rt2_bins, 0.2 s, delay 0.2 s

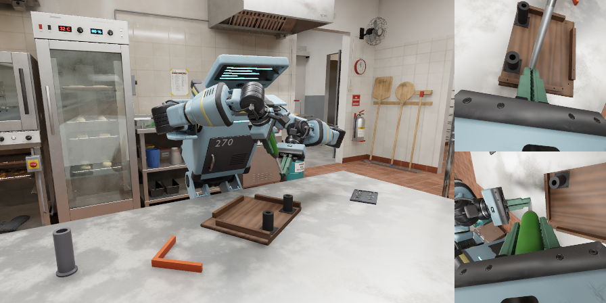R 549 -94 259, -31 56 -77, 45 -62 -64, 34. L 496 3 141, 35 -63 -70, -87 -49 1, 3. Base. Camera 1323 -665 421, -87 45 -19, 46 89 -1

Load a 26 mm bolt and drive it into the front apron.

0 128 128 128 128 128 128 200 128 127 130 128 128 128 242 128 128 128
